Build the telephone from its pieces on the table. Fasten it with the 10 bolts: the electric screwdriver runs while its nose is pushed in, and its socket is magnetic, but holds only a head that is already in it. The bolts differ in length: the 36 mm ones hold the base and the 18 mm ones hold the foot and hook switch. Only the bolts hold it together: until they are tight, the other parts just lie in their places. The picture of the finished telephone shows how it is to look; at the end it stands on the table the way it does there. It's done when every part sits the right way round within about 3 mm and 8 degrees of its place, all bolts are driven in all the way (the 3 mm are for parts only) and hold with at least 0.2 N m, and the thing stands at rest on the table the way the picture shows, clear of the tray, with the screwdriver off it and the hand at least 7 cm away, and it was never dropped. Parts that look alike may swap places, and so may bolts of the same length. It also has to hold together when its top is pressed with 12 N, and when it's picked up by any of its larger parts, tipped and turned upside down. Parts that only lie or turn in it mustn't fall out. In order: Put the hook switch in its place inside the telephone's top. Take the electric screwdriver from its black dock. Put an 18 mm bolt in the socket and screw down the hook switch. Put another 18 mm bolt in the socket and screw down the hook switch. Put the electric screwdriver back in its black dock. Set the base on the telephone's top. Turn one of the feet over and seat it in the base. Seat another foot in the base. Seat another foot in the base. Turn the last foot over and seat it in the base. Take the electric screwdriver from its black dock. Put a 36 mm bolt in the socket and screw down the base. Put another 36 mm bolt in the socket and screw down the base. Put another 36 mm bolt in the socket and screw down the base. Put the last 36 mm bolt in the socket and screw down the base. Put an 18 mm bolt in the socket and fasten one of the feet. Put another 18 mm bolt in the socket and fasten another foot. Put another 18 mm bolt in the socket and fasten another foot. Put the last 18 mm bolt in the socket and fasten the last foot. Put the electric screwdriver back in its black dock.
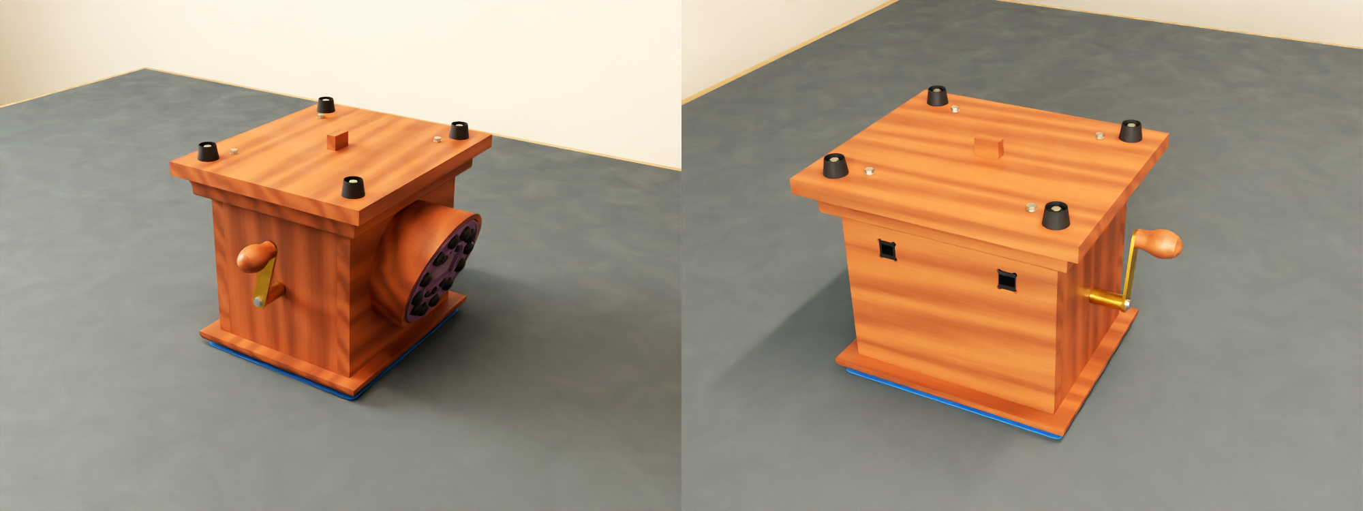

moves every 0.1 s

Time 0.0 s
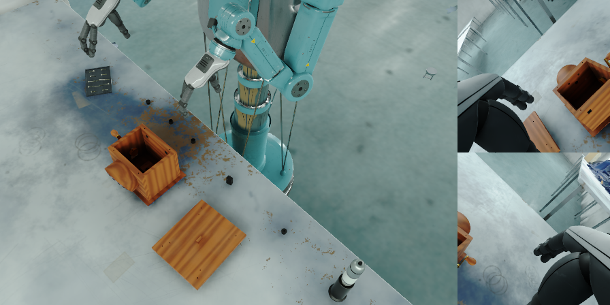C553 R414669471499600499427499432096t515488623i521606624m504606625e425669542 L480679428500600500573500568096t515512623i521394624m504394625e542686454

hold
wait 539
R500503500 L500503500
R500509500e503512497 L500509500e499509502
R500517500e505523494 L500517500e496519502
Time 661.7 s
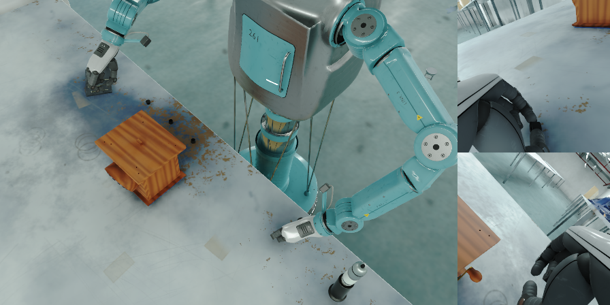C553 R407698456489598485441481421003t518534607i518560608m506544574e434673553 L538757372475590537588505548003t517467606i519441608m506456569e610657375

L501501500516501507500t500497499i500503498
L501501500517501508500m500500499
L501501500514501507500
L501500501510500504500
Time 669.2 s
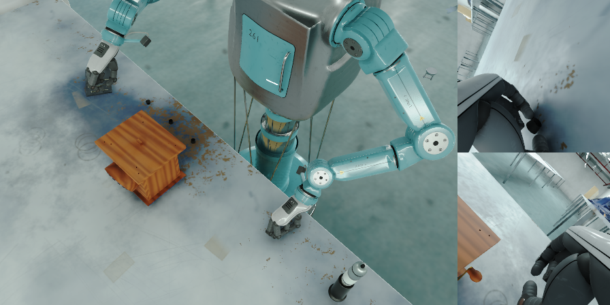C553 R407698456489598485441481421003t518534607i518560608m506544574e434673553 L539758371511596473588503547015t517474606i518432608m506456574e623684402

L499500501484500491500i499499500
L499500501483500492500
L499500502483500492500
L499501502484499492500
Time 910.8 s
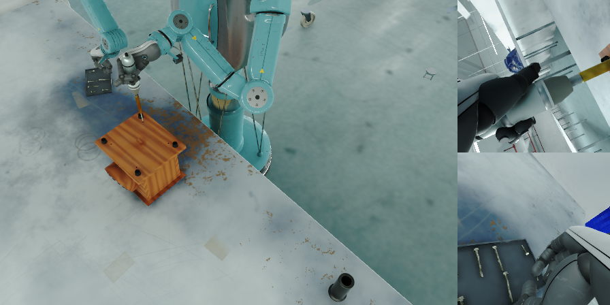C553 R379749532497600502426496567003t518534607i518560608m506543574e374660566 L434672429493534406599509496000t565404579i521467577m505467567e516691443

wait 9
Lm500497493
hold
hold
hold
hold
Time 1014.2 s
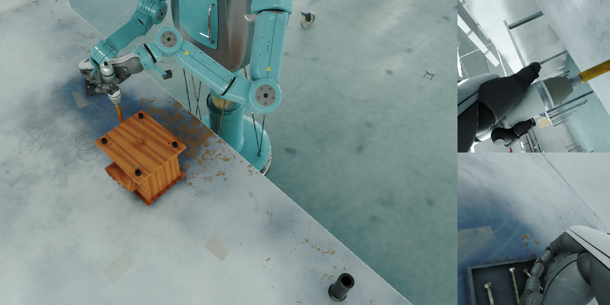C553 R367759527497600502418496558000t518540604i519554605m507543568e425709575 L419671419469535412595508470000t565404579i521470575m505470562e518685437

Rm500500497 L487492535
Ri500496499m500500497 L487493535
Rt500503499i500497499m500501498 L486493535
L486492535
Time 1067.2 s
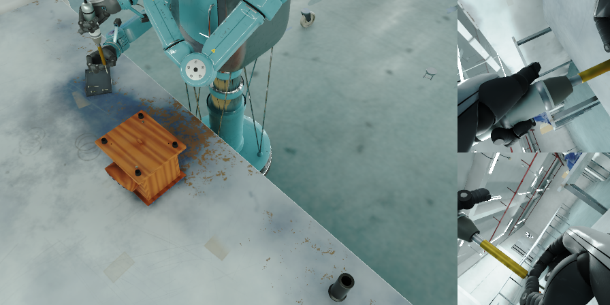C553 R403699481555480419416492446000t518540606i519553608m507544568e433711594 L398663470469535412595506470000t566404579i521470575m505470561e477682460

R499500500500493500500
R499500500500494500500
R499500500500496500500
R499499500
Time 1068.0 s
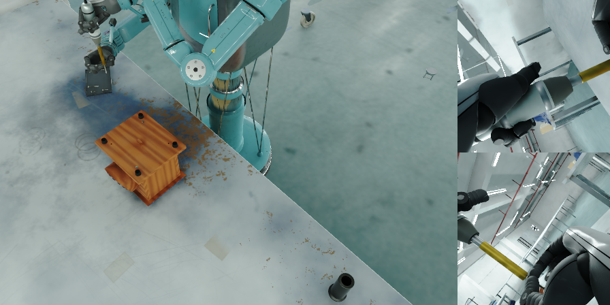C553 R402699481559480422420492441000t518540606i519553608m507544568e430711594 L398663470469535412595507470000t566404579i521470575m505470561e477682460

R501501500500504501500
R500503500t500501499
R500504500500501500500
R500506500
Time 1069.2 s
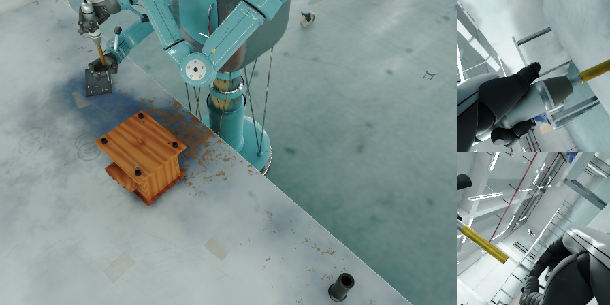C553 R402707481556480419417492445000t518540606i519553607m507544568e436712590 L398663470469535411595506470000t566404579i521470575m505470561e477682460

R500503499
hold
R500501500
hold
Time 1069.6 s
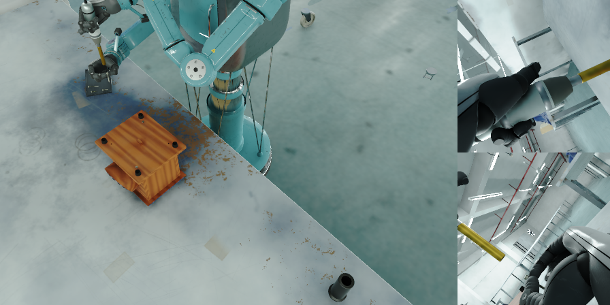C553 R402708481556480419417492445000t518540606i519553607m507544568e437712590 L398663470469535411595506470000t566404579i521470575m505470561e477682460

hold
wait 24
R500501500
R500508500501496498500
R500516499503491497500
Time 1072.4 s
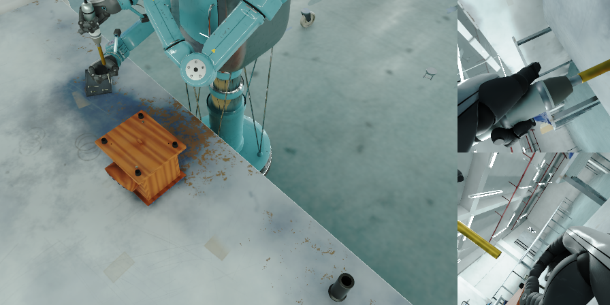C553 R403709481557480420418493443000t518540606i519553607m507544568e436712590 L399663470469535411595507470000t566404579i521470575m505470561e477682460

R500520499504489496500
R500520500504490496500
R500513501502494498500e487497499
hold
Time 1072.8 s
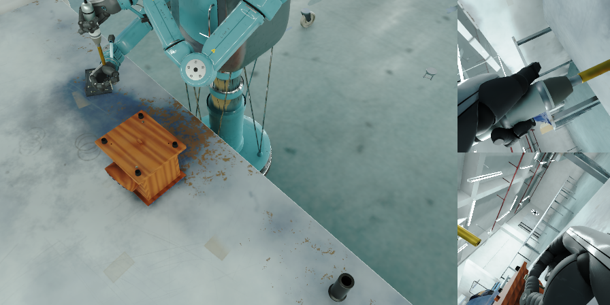C553 R403717481566481428426500432000t518540606i519553607m507544568e429711588 L398663470469535411595507470000t566404579i521470575m505470561e477682460

hold
hold
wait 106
R500498500
R500494501500501499500
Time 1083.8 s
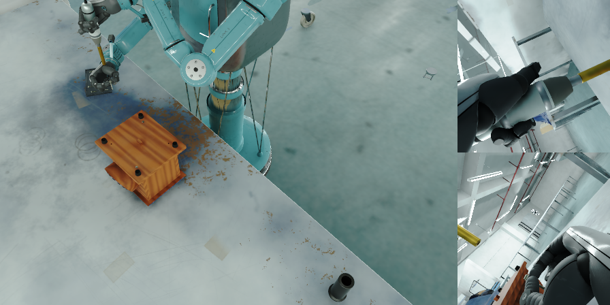C553 R403717481566481428426499433000t518540606i519553607m507544568e429711588 L398663470469535411595506470000t566404579i521470575m505470561e477682460

R500489501499502499500
R500485501498503500500
R499481502498504500500
R499479502498504499500
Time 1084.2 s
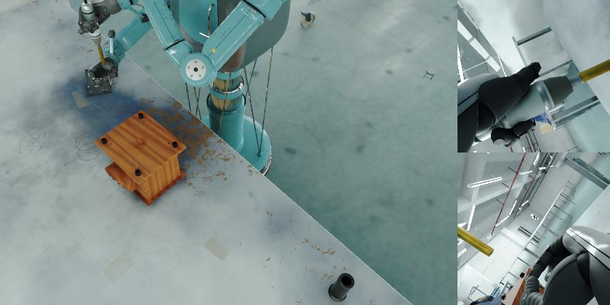C553 R403711481563479425423499436000t518540606i519553607m507544568e430711591 L398663470469535411595506470000t566404579i521470575m505470561e477682460

R499480502498503499500
R499482502498503499500
R499485501
R499488501499501500500
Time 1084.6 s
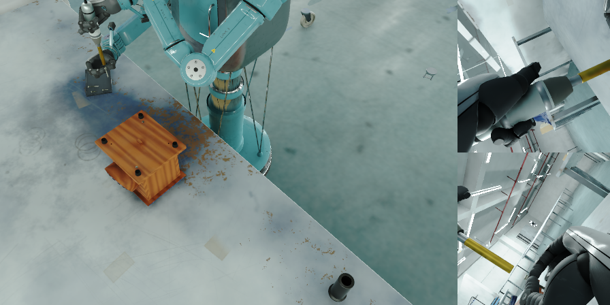C553 R402703482560477423421498439000t518540606i519553607m507544568e431711593 L398663470469535411595507470000t566404579i521470575m505470561e477682460

R500492500
R500496500
R500498500
hold
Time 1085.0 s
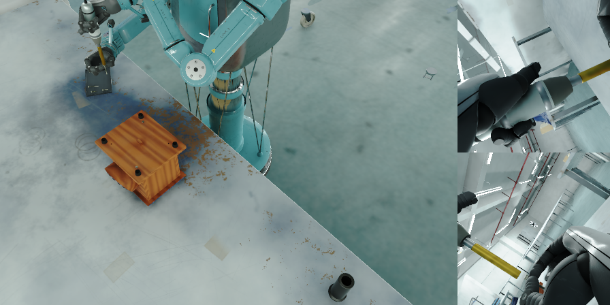C553 R402701482560476423421498439000t518540606i519553607m507544568e430710594 L398663470469535411595506470000t566404579i521470575m505470561e477682460

hold
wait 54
R501499499500501500500
R501498499
R502498498500501500500
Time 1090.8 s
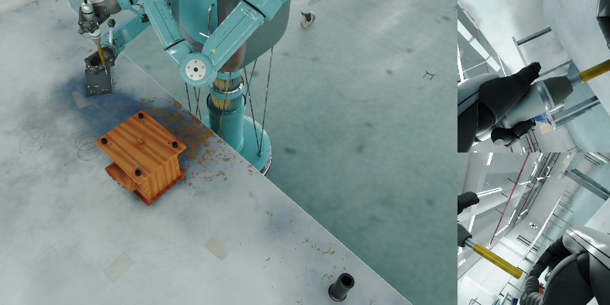C553 R402700482559476423420498440000t518540606i519553607m507544568e430711594 L398663470469535411595506470000t566404579i521470575m505470561e477682460

R501498497500502499500
R501497497
R502497499499500500500
R501497500500498500500
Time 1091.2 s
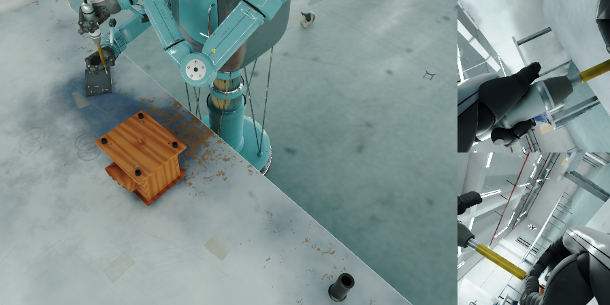C553 R402699481558476422419498441000t518540606i519553607m507544568e431711593 L398663470469535411595506470000t566404579i521470575m505470561e477682460

R500498500500495500500
R499498499500492500500
R499499499500490500500
R500500500500490500500t500502500
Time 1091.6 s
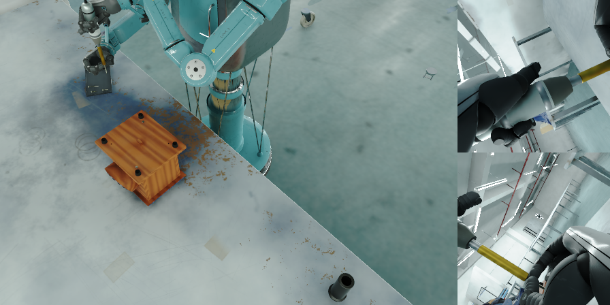C553 R403698481566475429427498432000t518540606i519553607m507544568e426710593 L398663470469535411595507470000t566404579i521470575m505470561e477682460

R500500500500493500500
hold
R500500500500501500500
R500500501500504500500
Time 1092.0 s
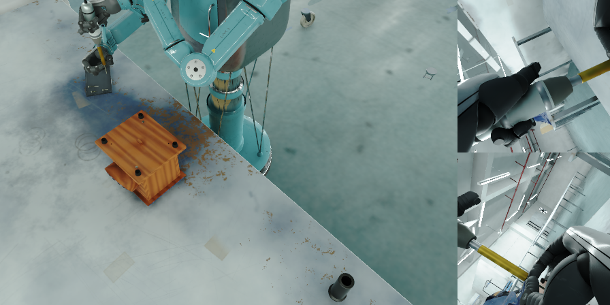C553 R403699481568475431429498430000t517540606i519553608m507544568e423709592 L398663470469535411595506470000t566404579i521470575m505470561e477682460

R500500501500508500500
R500500501500511500500
R501500501500513500500
R501500500500514500500e523504503
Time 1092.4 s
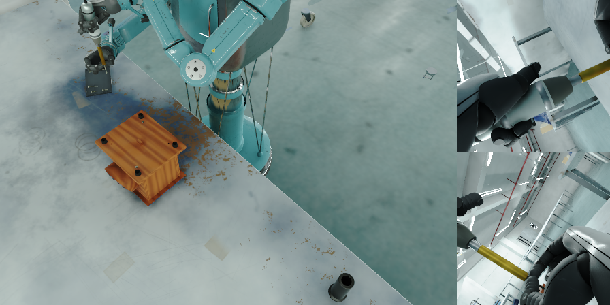C553 R402699481557476421419498442000t517540606i519553608m507544568e430711593 L398663470469535411595507470000t566404579i521470575m505470561e477682460

R501500500500514500500
R501500500500512500500
R501500500500509500500
R501499500499505500500
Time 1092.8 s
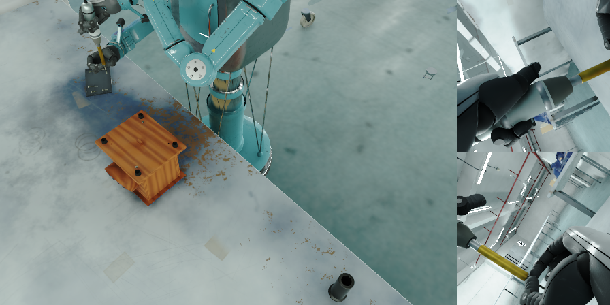C553 R402699481544476413411498455000t517540606i519553608m507544568e439712594 L398663470469535411595507470000t566404579i521470575m505470561e477682460

R501500500
R501500500500498500500
R500500500501494500500
R499500501500490500500
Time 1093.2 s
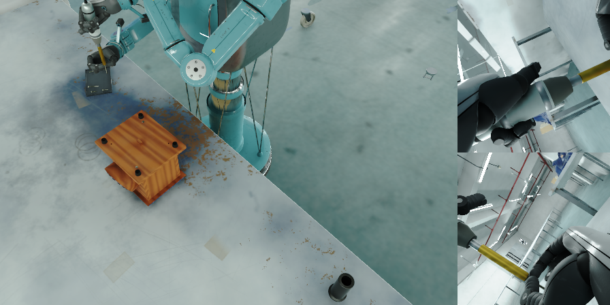C553 R402698481548476416413498451000t517540606i519553608m507544568e438712594 L398663470469535411595506470000t566404579i521470575m505470561e477682460

R499500501500487500500
R498500500500486500500
R498500499500486500500
R498500499500488500500
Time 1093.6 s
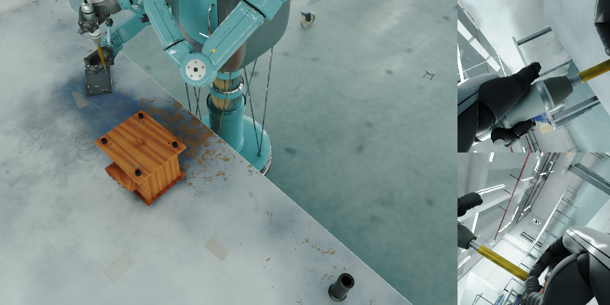C553 R402698481563475427424498435000t517540606i519553608m507544568e428710593 L398663470469535411595507470000t566404579i521470575m505470561e477682460

R499500499501490500500
R500500499501492500500
hold
R500499500500500500500
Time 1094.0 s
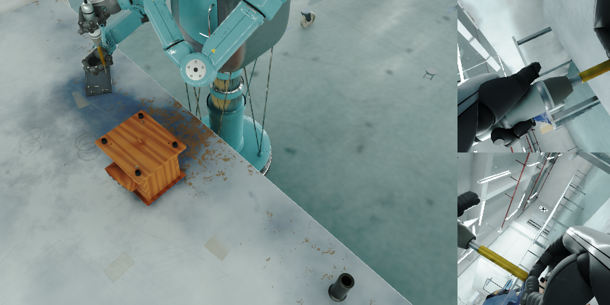C553 R402699481570476432430498429000t517540606i519553608m507544568e422709592 L398663470469535411595507470000t566404579i521470575m505470561e477682460

R501499500500504500500
R501499500499508500500
R501500501499510500500
R501500501500510500500
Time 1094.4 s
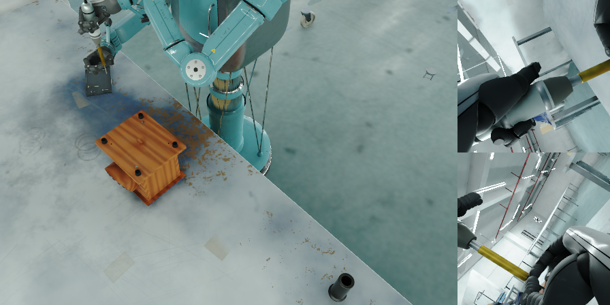C553 R402698481563475426424498435000t517540606i519553608m507544568e427710593 L398663470469535411595507470000t566404579i521470575m505470561e477682460

R501502500500508500500
R500504500
R500506500500502500500
R500508500e501500500
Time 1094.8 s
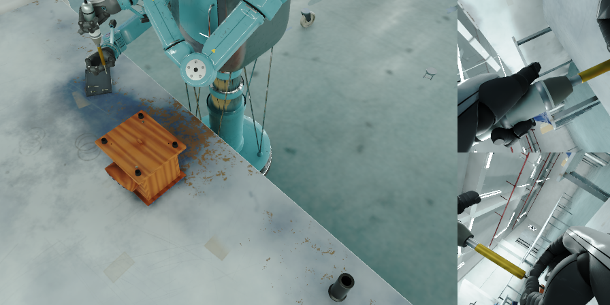C553 R402700481557475422419498442000t518540606i519553608m507544568e432711593 L398663470469535411595506470000t566404579i521470575m505470561e477682460

R500509500
R500509500
R500509500
R500509500
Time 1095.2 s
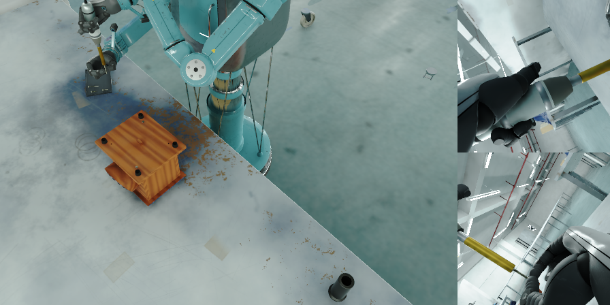C553 R402704481557475422419498442000t518540606i519553608m507544568e433711592 L398663470469535411595506470000t566404579i521470575m505470561e477682460

R500509500
R500509500
R501508500
R501506500
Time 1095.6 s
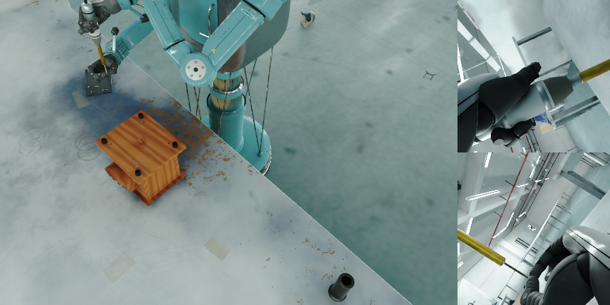C553 R402707481557475422419498442000t518541606i519552607m507544568e434712590 L398663470469535411595507470000t566404579i521470575m505470561e477682460

R500503500t500502499
Ri500499500
hold
hold
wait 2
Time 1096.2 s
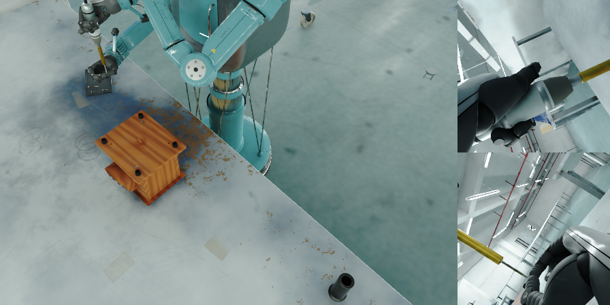C553 R402708481557475422419498442000t517542606i519552607m507544568e435712590 L398663470469535411595506470000t566404579i521470575m505470561e477682460

hold
hold
hold
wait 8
R499502502
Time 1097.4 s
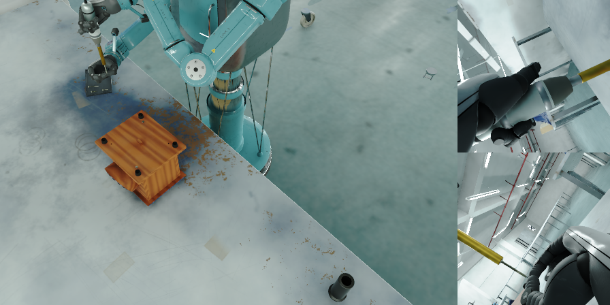C553 R402708481557475422419498442000t517542606i519552607m507544568e435712590 L398663470469535411595506470000t566404579i521470575m505470561e477682460

R495505507t500499500i500501500m500500502
R491507513500499500500t500496500i499505500m499501503
R486507520t500492500i499508500m499501504
R486506520m500500502
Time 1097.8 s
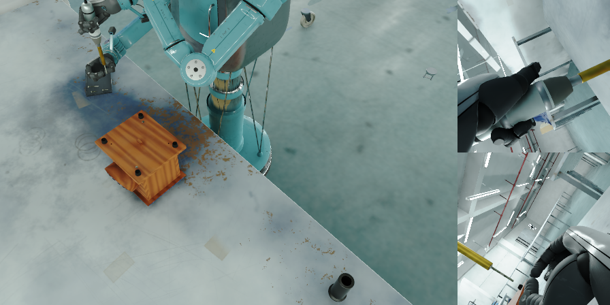C553 R398711487558476422419498441000t517537606i518558607m506545571e433711592 L398663470469535411595506470000t566404579i521470575m505470561e477682460

R492503512m500500502
hold
R500500500m500500502
hold
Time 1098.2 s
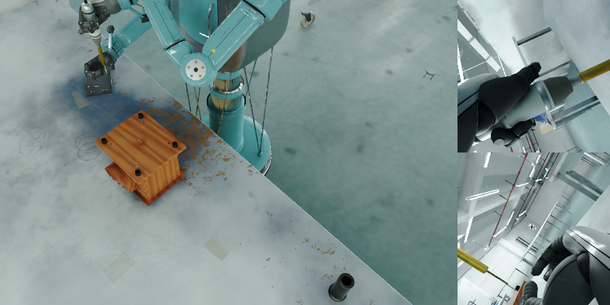C553 R397711489558476422419498441004t517534606i518560607m506545573e433711594 L398663470469535411595507470000t566404579i521470575m505470561e477682460

Rm500499501
Rm500499501
hold
hold
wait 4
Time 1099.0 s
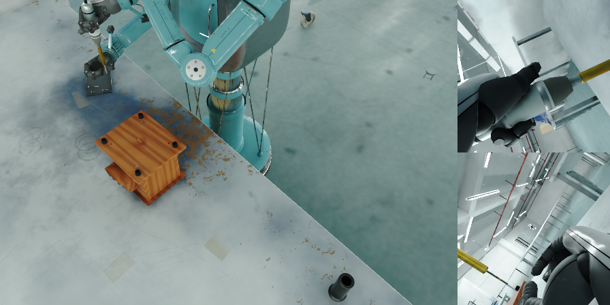C553 R397711489558476422419498441003t517534606i518560607m506544574e433711594 L398663470469535411595506470000t566404579i521470575m505470561e477682460

hold
hold
hold
hold
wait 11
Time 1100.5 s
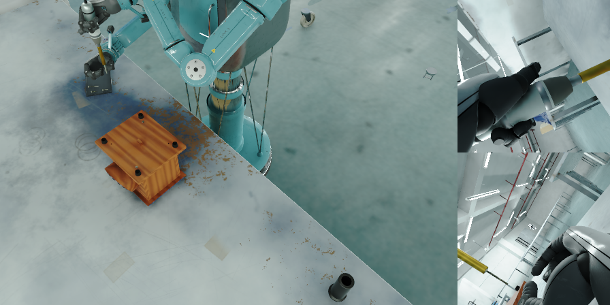C553 R397711489558476422419498441003t517534606i518560607m506544574e433711594 L398663470469535411595506470000t566404579i521470575m505470561e477682460

hold
hold
hold
hold
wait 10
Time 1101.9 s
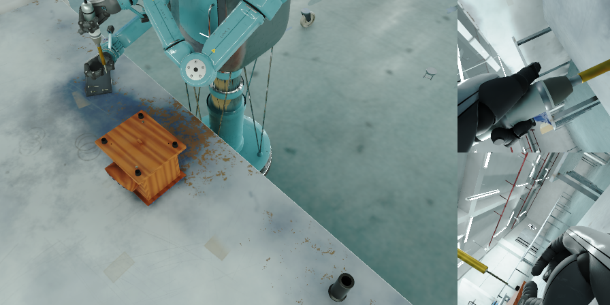C553 R397711489558476422419498441003t517534606i518560607m506544574e433711594 L398663470469535411595506470000t566404579i521470575m505470561e477682460

hold
hold
hold
hold
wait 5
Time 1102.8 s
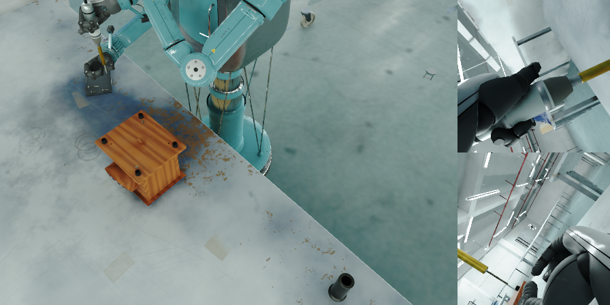C553 R397711489558476422419498441003t517534606i518560607m506544574e433711594 L398663470469535411595506470000t566404579i521470575m505470561e477682460

hold
hold
hold
hold
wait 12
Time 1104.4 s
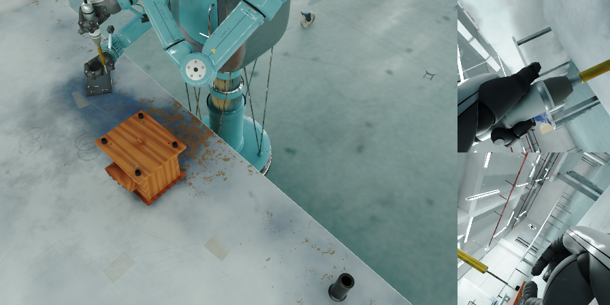C553 R397711489558476422419498441003t517534606i518560607m506544574e433711594 L398663470469535411595506470000t566404579i521470575m505470561e477682460

hold
hold
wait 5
Re493498505
Re489497508
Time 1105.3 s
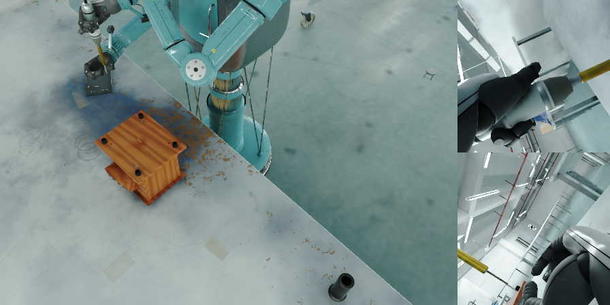C553 R397711489558475422419498441003t517534606i518560607m506544574e432711594 L398663470469535411595506470000t566404579i521470575m505470561e477682460

R500500500501500501500e489497508
R500501500502501503500 L501500498
R500503499504501506500 L501499496
R500506499506501510500 L502500493
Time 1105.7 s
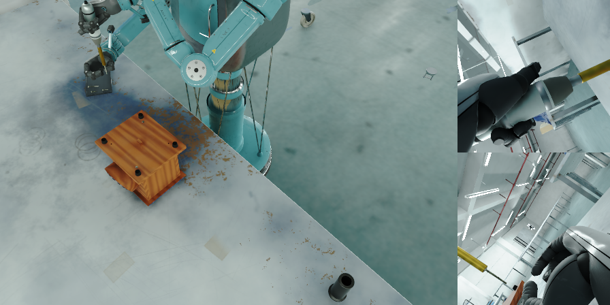C553 R397712488558480421419496441003t517534606i518560607m506544574e429710597 L399663469469535411595506470000t566404579i521470575m505470561e477682459

R499507499508502513500 L502500491501501500500
R498508499509503514500 L503500488501502500500
R498508499510503515500 L504500485
R497508500511503515500e485493513 L505501482500501500500
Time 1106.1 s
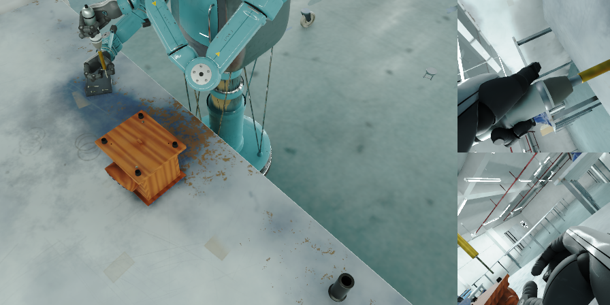C553 R396716488557502418419487443003t517534606i518560607m506544574e425708600 L400663464468535412595507468000t566404579i521470575m505470561e481683456

R496509500511504515500 L505501481500502500500
R495509500510504515500 L506500480
R494508500510505515500 L507500479501502499500
R492507500511506514500 L507500479501502499500
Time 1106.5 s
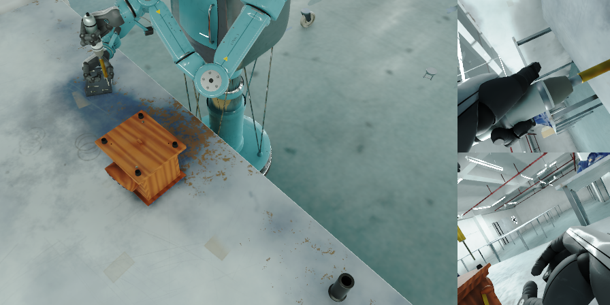C553 R393720488549526417419477446003t517534606i518560607m506544574e419705605 L402664456466535413594506466000t566404579i521470575m505470561e487684450

R492506500511506513500 L508501479500502500500
R491505500510507513500e442462510 L508501479500502500500
R490506503510508513500 L509501479
R487509505512510512500 L510500480501502500500
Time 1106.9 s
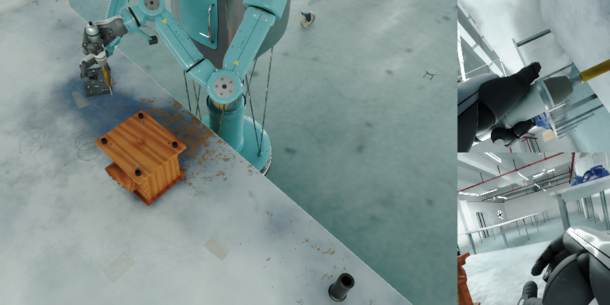C553 R389723488533546418419469450003t517534606i518560607m506544574e398691608 L406664447464535414593506463000t566404579i521470575m505470561e495683444

R487510506512510511500 L511501481
R488508506512510511500 L511501481500502500500
R488507506512510511500 L511501481500502499500
R488506506512511509500 L512500481501502499500
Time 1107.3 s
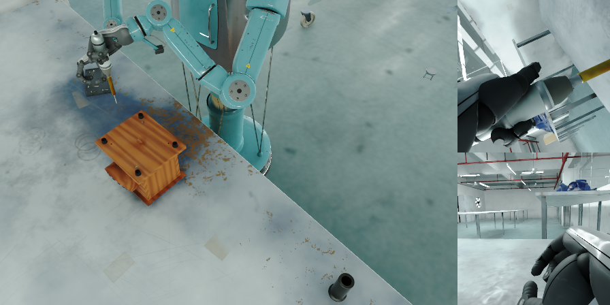C553 R383727490512563423418463457003t517534606i518560607m506544574e389684606 L410665439461535415592506461000t566404579i521470575m505470561e504683439

R488506507512512508500 L513501482501502500500
R488505508512512508500 L514501482501502500500
R487505508512512507500 L515501483500502500500
R487504509512513506500 L515501483500502500500e528491488
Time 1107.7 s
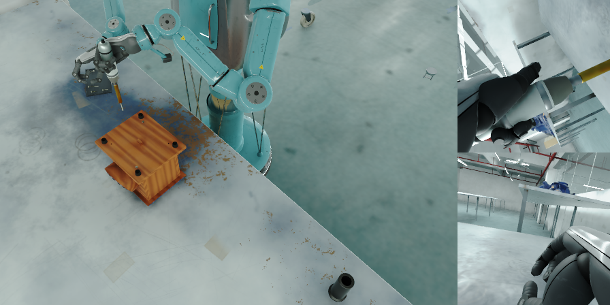C553 R377730494492575435415461465003t517534606i518560607m506544574e388683602 L416665432458536416590506458000t566404579i521470575m505470561e515681435

R488504510512513505500 L515502483500502499500
R489504511511514504500 L516501484501502499500
R490504512511515503500 L517500485501502500500
R491503513511515502500 L517500486501502500500
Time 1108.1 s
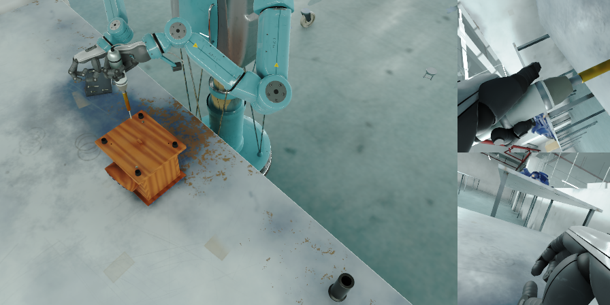C553 R371732499475584451411460476003t517534606i518560607m506544574e388685598 L423666425456536418589506455000t566404579i521470575m505470561e526677431

R491503514511515501500 L517501486500502499500
R491504514511515500500 L517501487500502499500
R492504513510516499500e506511486 L518501487500502500500
R493504513510516498500e511515487 L519501488501502500500
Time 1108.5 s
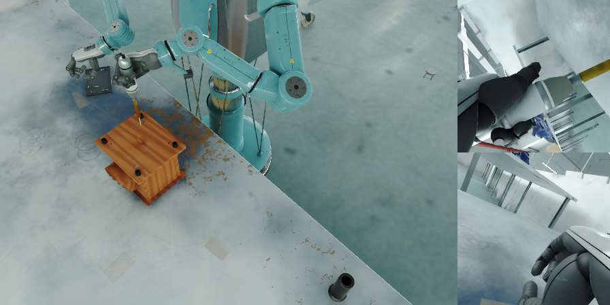C553 R367734506467590471408463490003t517534606i518560607m506544574e390689593 L430667420454536419588506452000t566404579i521470575m505470561e538673430

R495504514509516497500e514516488 L519501488501502500500
R496504514507516496500e515515488 L519500489500502500500
R498504514506517495500e516515488 L519501489500502499500
R499504514506517494500e517515487 L519501489501502499500
